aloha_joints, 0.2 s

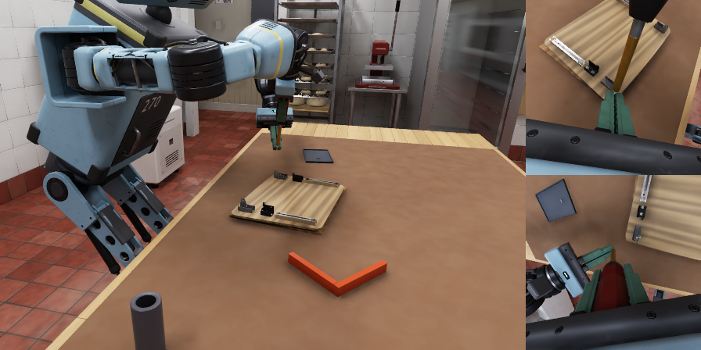R joints 121 26 -82 97 108 -79 60, 480 -9 212, -13 40 -91, 16 -90 -41, 30. L joints 120 46 -108 123 70 -32 14, 459 53 100, 23 -65 -72, -94 -33 0, 2. Torso joints 370. Base. Camera 662 -1072 426, -20 92 -35, 98 22 2
[2.095, 0.808, -1.879, 2.151, 1.230, -0.559, 0.245, 0.01, 2.117, 0.450, -1.426, 1.696, 1.877, -1.377, 1.051, 0.28, 0.370, 0.000, 0.000, 0.000]

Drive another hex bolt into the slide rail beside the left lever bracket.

[2.095, 0.809, -1.877, 2.152, 1.228, -0.555, 0.246, 0.00, 2.121, 0.453, -1.434, 1.697, 1.885, -1.367, 1.211, 0.00, 0.370, 0.000, 0.000, 0.000]
